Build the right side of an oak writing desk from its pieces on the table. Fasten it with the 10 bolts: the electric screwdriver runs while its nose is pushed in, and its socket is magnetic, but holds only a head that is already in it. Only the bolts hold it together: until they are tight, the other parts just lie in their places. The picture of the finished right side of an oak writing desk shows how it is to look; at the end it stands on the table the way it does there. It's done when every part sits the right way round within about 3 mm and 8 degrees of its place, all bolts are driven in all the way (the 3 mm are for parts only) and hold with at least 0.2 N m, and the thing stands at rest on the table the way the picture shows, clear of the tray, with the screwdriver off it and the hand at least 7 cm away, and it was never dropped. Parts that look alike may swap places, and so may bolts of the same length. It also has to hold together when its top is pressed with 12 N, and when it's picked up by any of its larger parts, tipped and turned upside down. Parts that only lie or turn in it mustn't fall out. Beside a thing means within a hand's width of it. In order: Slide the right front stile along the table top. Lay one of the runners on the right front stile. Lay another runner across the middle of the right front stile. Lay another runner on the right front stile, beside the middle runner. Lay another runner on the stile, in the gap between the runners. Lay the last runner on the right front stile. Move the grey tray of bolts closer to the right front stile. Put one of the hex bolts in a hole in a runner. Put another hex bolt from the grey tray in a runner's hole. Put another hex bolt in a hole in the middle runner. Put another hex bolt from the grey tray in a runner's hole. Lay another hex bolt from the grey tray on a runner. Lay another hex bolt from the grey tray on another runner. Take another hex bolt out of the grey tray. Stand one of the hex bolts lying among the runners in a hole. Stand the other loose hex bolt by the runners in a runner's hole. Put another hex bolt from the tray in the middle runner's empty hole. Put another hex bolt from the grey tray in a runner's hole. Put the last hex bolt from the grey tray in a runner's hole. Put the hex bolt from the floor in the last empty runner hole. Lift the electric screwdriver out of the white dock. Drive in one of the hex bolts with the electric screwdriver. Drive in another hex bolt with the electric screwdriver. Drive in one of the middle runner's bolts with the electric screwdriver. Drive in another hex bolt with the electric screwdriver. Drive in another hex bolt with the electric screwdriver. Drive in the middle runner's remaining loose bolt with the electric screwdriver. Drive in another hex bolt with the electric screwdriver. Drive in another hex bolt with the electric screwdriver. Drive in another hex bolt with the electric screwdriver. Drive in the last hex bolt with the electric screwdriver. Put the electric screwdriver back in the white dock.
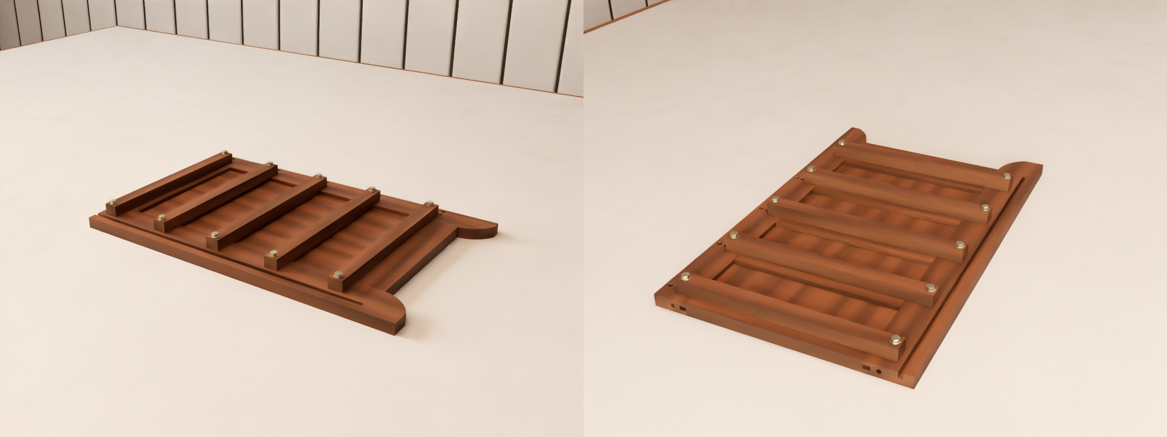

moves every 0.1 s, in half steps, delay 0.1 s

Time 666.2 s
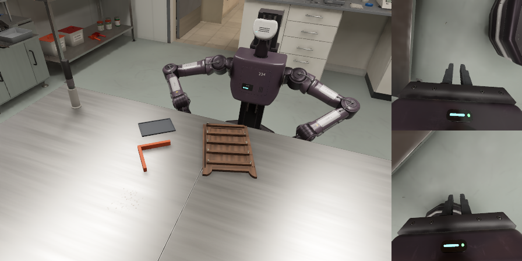C537 R488768577499600501434499575016e466683644 L638773527500600500507500600016e702681556

R500570502e496574498 L502570502e502574496
R500572500e492576497 L502572500e503576494
R500572500e490580497 L500572500e505578491
R500572502e486582496 L500572502e505580489
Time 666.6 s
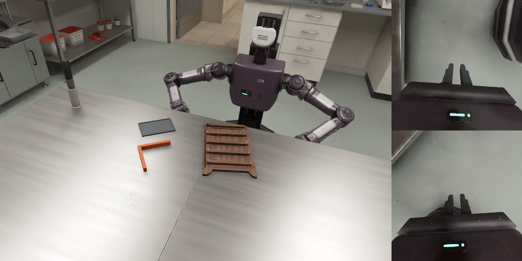C537 R488784577499600501434499575016e467698645 L638789527501600500507500600016e701696558

R500570502e482580496 L502570500e510580485
R500566502e479578493 L500566500e510578481
R500562502e474576495 L500562500e513576479
R500558502e473574493 L502558502e515574478
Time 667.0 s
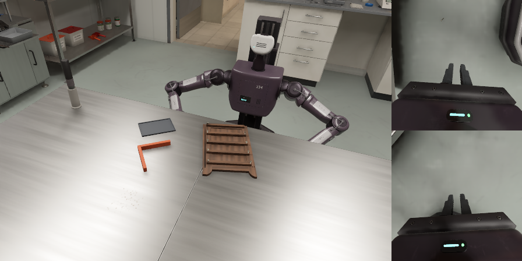C537 R488799577499600501434499575016e469713645 L638805527501600500507500600016e700711559

R502552500e469570492 L502552502e517568476
R502544500e467564492 L500544500e517562474
R500536502e467556492 L500534500e517554474
R498526502e467546494 L502526500e517546474
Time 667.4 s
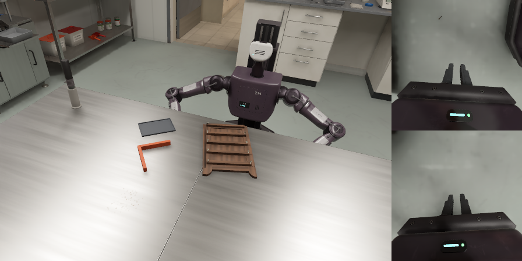C537 R488811577499600501434499575016e469724645 L638816527501600500507500600016e700723559

R500516502e468536494 L502518502e517536474
R502508502e471526492 L502508502e515524476
Re475516493 Le513514479
Re481510494 L500500500e508510483
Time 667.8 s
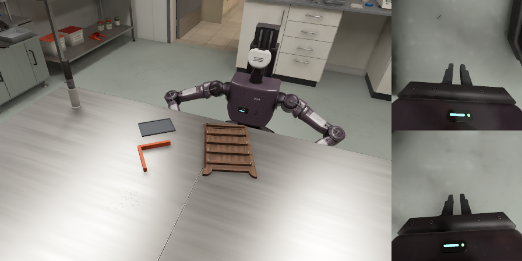C537 R488814577499600501434499575016e467730645 L638819527501600500507500600016e701728558

Re487508494
Le503504492
hold
hold
